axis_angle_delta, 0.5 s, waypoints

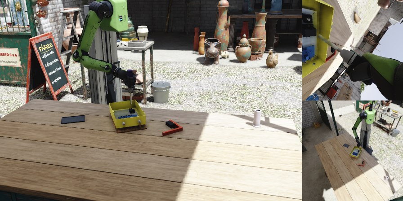R 519 -351 998, 80 -59 -13, 57 81 -17, 0, tips 37 65 102, 20 36 71, 6 34 70, -9 30 66. Base. Camera 1752 -1646 1590, -60 71 -37, 77 63 -3

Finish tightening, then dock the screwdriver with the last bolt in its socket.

position: 1.9 -2.0 -2.5; rotation: 0.07 0.14 -0.99 2.6; thumb: -0.2 0.5 -0.3; index: 0.2 1.0 -1.8; middle: -0.1 0.8 -1.3; ring: -0.2 1.2 -1.6
base: 0.0 0.0 0.0
